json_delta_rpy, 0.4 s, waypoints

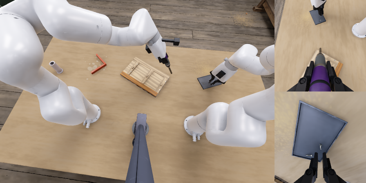R 370 -461 53, -15 15 -98, -71 -70 0, 11. L 371 -90 240, 1 -54 -84, -100 -1 0, 29. Camera -100 7 785, 41 5 -91, 12 -99 0

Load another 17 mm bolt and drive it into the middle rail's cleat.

{"left": {"position": {"x": 99.1, "y": -77.1, "z": 85.1}, "rotation": {"roll": -15.0, "pitch": -0.2, "yaw": -0.2}, "grip": 0.00}}
